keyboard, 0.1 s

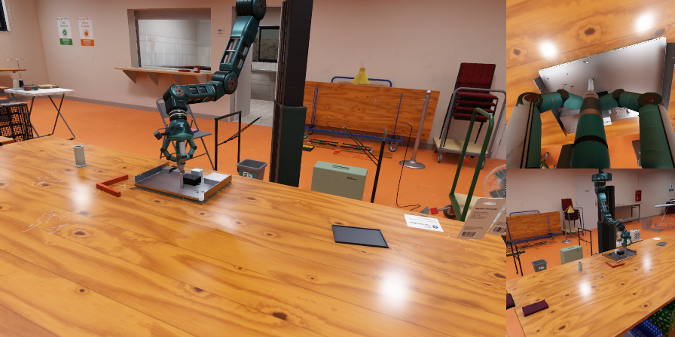R -246 378 1088, 1 100 1, -37 0 93, 24, tips 0 -21 135, 18 10 134, -17 10 134. Base. Camera 494, 2 34 94, 100 -5 0

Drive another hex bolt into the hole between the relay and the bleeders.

> r1 x15 index 0 0 1 middle 0 0 1
